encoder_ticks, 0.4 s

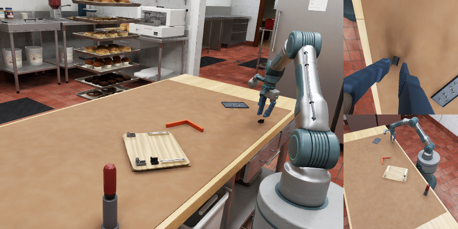R joints 58 39 82 6 53 47, 397 -543 52, 12 -3 -99, 94 -31 12, 25. Torso joints 6. Base. Camera -102 1007 609, 53 -77 -36, -81 -59 7
2708,2494,2982,2122,2651,2577,25,6,0,0,2048

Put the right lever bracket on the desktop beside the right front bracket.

2708,2499,2986,2122,2641,2573,25,6,0,0,2048
